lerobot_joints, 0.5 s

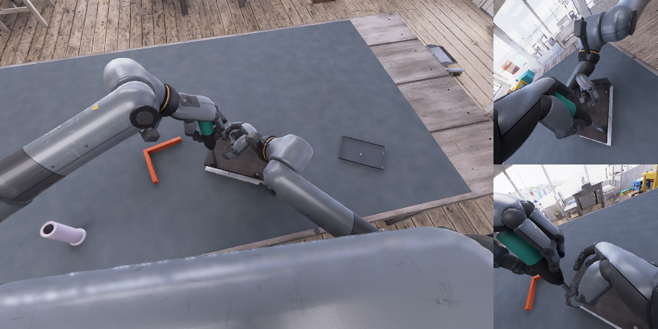R joints -5 28 -42 120 10 -41 83, 460 13 141, 5 82 -56, 97 -16 -16, 12, tips 18 26 108, 26 66 109, 6 44 75, -13 40 67. L joints 30 53 -43 127 68 -63 -11, 454 49 204, 0 -2 -100, -25 97 -2, 25, tips 16 -27 123, 25 -67 125, 6 -69 124, -14 -61 121. Torso joints 716. Base. Camera 111 -9 690, 45 -6 -89, -13 -99 0
{"right_j1.pos": -5.1, "right_j2.pos": 28.0, "right_j3.pos": -42.1, "right_j4.pos": 120.5, "right_j5.pos": 10.0, "right_j6.pos": -40.5, "right_j7.pos": 83.5, "right_grip.pos": 13, "right_thumb_x.pos": 17.5, "right_thumb_y.pos": 26.3, "right_thumb_z.pos": 107.8, "right_index_x.pos": 25.7, "right_index_y.pos": 66.2, "right_index_z.pos": 109.3, "right_middle_x.pos": 5.6, "right_middle_y.pos": 43.6, "right_middle_z.pos": 75.1, "right_ring_x.pos": -13.1, "right_ring_y.pos": 40.2, "right_ring_z.pos": 66.7, "left_j1.pos": 30.2, "left_j2.pos": 53.2, "left_j3.pos": -43.0, "left_j4.pos": 127.4, "left_j5.pos": 68.1, "left_j6.pos": -63.3, "left_j7.pos": -11.3, "left_grip.pos": 26, "left_thumb_x.pos": 16.0, "left_thumb_y.pos": -26.9, "left_thumb_z.pos": 123.3, "left_index_x.pos": 25.4, "left_index_y.pos": -67.2, "left_index_z.pos": 124.6, "left_middle_x.pos": 5.6, "left_middle_y.pos": -69.3, "left_middle_z.pos": 124.4, "left_ring_x.pos": -13.9, "left_ring_y.pos": -61.4, "left_ring_z.pos": 121.3, "t1.pos": 715.6, "forward.pos": 0.0, "left.pos": 0.0, "turn_left.pos": 0.0}

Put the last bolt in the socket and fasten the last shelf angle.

{"right_j1.pos": 3.7, "right_j2.pos": 20.1, "right_j3.pos": -51.0, "right_j4.pos": 107.2, "right_j5.pos": -14.0, "right_j6.pos": -63.0, "right_j7.pos": 83.1, "right_grip.pos": 0, "right_thumb_x.pos": 18.1, "right_thumb_y.pos": 34.7, "right_thumb_z.pos": 104.5, "right_index_x.pos": 24.3, "right_index_y.pos": 50.6, "right_index_z.pos": 104.2, "right_middle_x.pos": 5.6, "right_middle_y.pos": 43.6, "right_middle_z.pos": 72.7, "right_ring_x.pos": -13.1, "right_ring_y.pos": 40.2, "right_ring_z.pos": 64.7, "left_j1.pos": 29.9, "left_j2.pos": 53.0, "left_j3.pos": -43.4, "left_j4.pos": 126.7, "left_j5.pos": 68.0, "left_j6.pos": -63.1, "left_j7.pos": -11.8, "left_grip.pos": 10, "left_thumb_x.pos": 22.3, "left_thumb_y.pos": -64.5, "left_thumb_z.pos": 107.5, "left_index_x.pos": 23.4, "left_index_y.pos": -43.0, "left_index_z.pos": 115.6, "left_middle_x.pos": 4.6, "left_middle_y.pos": -54.2, "left_middle_z.pos": 118.2, "left_ring_x.pos": -13.9, "left_ring_y.pos": -61.3, "left_ring_z.pos": 121.3, "t1.pos": 715.0, "forward.pos": 0.0, "left.pos": 0.0, "turn_left.pos": 0.0}
